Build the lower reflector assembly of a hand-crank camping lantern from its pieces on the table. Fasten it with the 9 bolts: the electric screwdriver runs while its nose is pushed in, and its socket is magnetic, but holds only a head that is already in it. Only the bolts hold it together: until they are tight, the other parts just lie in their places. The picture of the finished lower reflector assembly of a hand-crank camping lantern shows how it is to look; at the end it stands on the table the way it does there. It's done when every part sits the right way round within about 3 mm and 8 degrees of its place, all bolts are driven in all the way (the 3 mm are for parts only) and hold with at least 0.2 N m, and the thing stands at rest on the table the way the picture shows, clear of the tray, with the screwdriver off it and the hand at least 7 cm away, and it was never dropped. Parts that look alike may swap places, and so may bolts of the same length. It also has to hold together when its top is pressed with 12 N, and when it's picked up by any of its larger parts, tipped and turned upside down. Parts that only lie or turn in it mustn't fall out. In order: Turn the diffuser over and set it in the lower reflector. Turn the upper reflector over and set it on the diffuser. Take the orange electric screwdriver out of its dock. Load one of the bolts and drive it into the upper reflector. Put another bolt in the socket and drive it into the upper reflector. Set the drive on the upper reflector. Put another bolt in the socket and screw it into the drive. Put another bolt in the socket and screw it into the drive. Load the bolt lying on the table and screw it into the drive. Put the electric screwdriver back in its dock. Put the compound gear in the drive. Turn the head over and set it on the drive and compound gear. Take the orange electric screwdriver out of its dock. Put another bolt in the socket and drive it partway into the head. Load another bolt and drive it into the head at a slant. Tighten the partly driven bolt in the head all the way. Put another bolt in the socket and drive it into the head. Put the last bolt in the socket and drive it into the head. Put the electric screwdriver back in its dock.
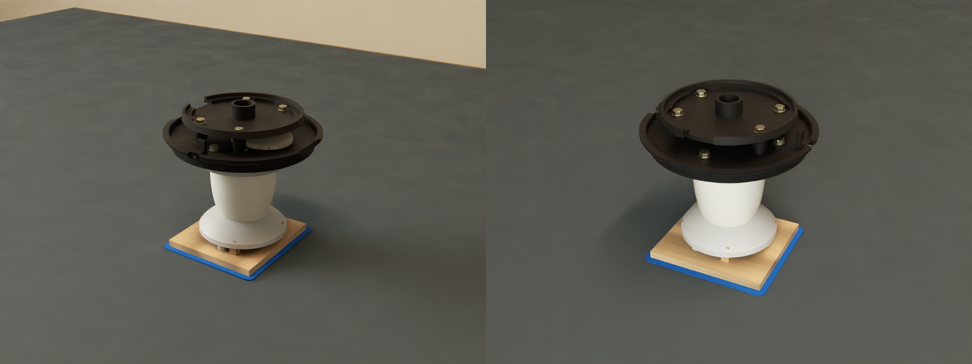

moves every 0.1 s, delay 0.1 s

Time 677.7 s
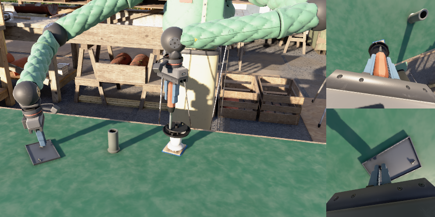C525 R387663505513599503526499404007e372581628 L508614503499600500436500577029e633533521

hold
hold
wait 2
L501501500
L500502500
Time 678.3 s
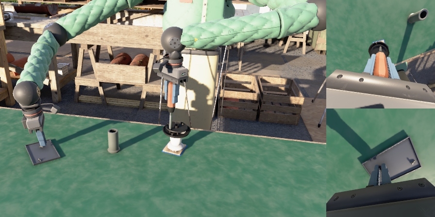C525 R387663505513599503526499404007e372581628 L508614503499600500436499577029e633533521

L500502501
L501502501
L501503500
hold
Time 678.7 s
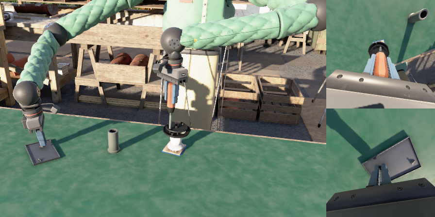C525 R387663505513599503526499404007e373581628 L508615503499600500436499577029e633533521

hold
hold
hold
hold
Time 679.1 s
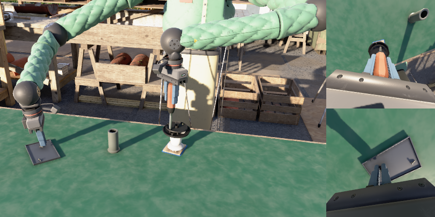C525 R387663505513599503526499404007e373581628 L508615503500600501436499577029e632533521

hold
L501502500
hold
L501502501
